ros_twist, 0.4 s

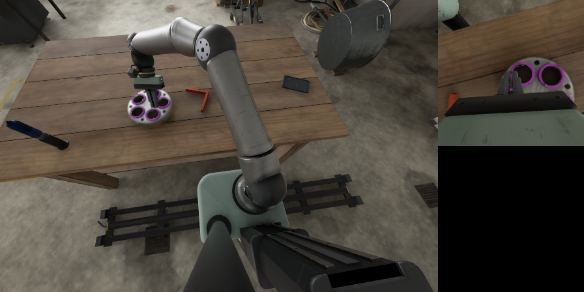R 466 375 99, -50 8 -86, 17 99 -1, 6. Base. Camera -9 142 632, 40 -5 -91, -13 -99 0

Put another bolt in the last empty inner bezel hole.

twist: {linear: {x: 0.081, y: 0.090, z: -0.041}, angular: {x: -0.01, y: 0.15, z: 0.56}}
gripper: {position: 0.000}
cmd_vel: {linear: {x: 0.000, y: 0.000}, angular: {z: 0.000}}
